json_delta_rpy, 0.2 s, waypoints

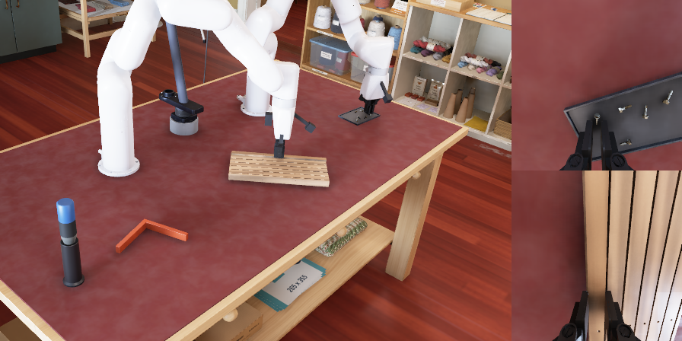R 376 69 49, 8 -10 -99, 64 -76 13, 20. L 378 641 34, -5 3 -100, -41 -91 0, 10. Camera 1329 -1255 915, -53 68 -51, 76 65 8

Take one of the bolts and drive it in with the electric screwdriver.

{"right": {"position": {"x": 0.4, "y": -0.4, "z": -1.3}, "grip": 0.16}, "left": {"position": {"x": 0.0, "y": 0.0, "z": -5.0}, "rotation": {"roll": 0.0, "pitch": 0.0, "yaw": -0.3}}}
